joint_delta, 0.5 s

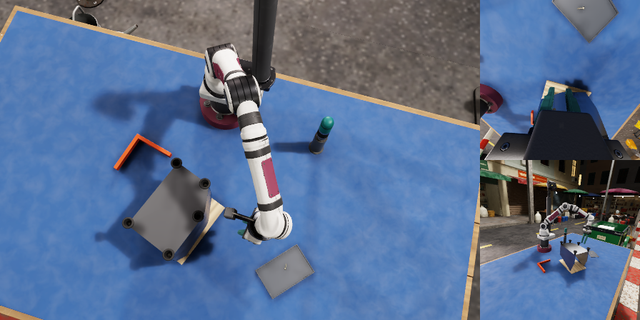R joints -32 39 79 -39 88 -72, 394 179 168, -4 -29 -96, 99 -12 0, 22. Camera 560 228 1307, -29 -10 -95, -29 96 -1

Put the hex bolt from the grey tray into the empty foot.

R472516524529380381500
